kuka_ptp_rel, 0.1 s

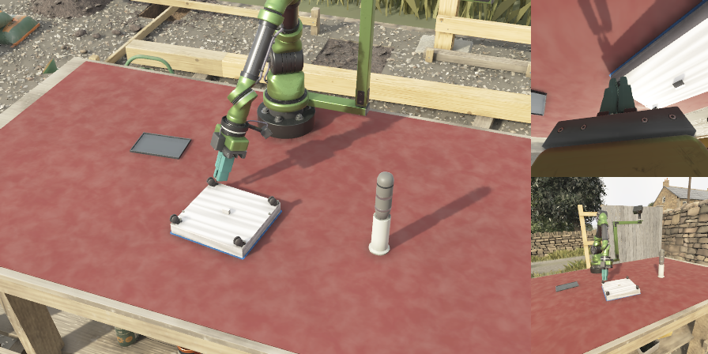R joints -33 20 -36 131 -7 21 36, 363 -43 53, 26 -20 -94, 63 77 1, 6. Camera 1655 613 1116, -74 -31 -60, -37 93 -2

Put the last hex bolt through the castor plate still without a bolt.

PTP_REL {A1 0.38, A2 0.31, A3 0.34, A4 0.06, A5 0.33, A6 -0.45, A7 -0.07}
GRIP(0.3)
